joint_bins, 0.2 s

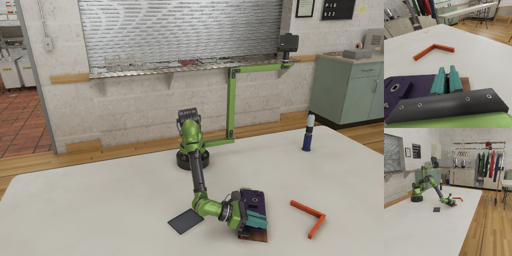R joints 20 59 9 88 58 78 14, 531 88 45, 33 89 -31, 94 -34 0, 13. Camera 1160 -344 725, -88 26 -40, 29 96 -2

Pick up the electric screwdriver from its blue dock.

128 125 128 129 128 128 129 60
